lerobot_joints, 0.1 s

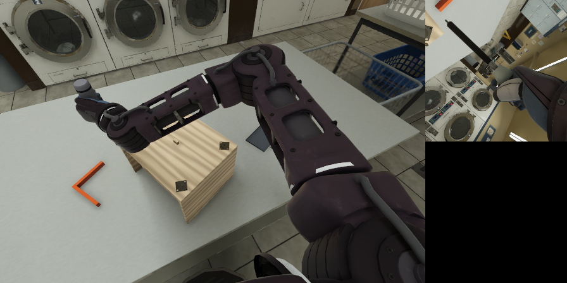R joints 91 21 -108 106 -4 -63 12, 608 43 363, 96 -26 -7, 25 96 -13, 0, tips 30 53 86, 16 30 60, 4 28 60, -7 25 55, -18 24 55. Torso joints 736. Base. Head -26 51. Camera 120 -34 691, 56 -27 -78, -44 -90 0
{"j1.pos": 91.0, "j2.pos": 21.1, "j3.pos": -108.1, "j4.pos": 106.3, "j5.pos": -4.0, "j6.pos": -63.0, "j7.pos": 11.7, "grip.pos": 0, "thumb_x.pos": 29.6, "thumb_y.pos": 53.0, "thumb_z.pos": 86.2, "index_x.pos": 16.5, "index_y.pos": 29.7, "index_z.pos": 59.9, "middle_x.pos": 4.5, "middle_y.pos": 28.4, "middle_z.pos": 59.7, "ring_x.pos": -7.3, "ring_y.pos": 25.2, "ring_z.pos": 55.2, "little_x.pos": -17.7, "little_y.pos": 23.9, "little_z.pos": 55.0, "t1.pos": 735.7, "forward.pos": 0.0, "left.pos": 0.0, "turn_left.pos": 0.0, "pan.pos": -25.8, "tilt.pos": 51.4}

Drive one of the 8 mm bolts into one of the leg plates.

{"j1.pos": 89.0, "j2.pos": 20.8, "j3.pos": -108.3, "j4.pos": 105.5, "j5.pos": -5.8, "j6.pos": -62.8, "j7.pos": 12.5, "grip.pos": 0, "thumb_x.pos": 28.4, "thumb_y.pos": 55.6, "thumb_z.pos": 85.2, "index_x.pos": 17.7, "index_y.pos": 38.8, "index_z.pos": 44.3, "middle_x.pos": 4.0, "middle_y.pos": 36.5, "middle_z.pos": 47.7, "ring_x.pos": -8.6, "ring_y.pos": 35.3, "ring_z.pos": 45.4, "little_x.pos": -18.4, "little_y.pos": 32.9, "little_z.pos": 38.9, "t1.pos": 735.9, "forward.pos": -0.1, "left.pos": 0.0, "turn_left.pos": 0.0, "pan.pos": -25.7, "tilt.pos": 51.4}
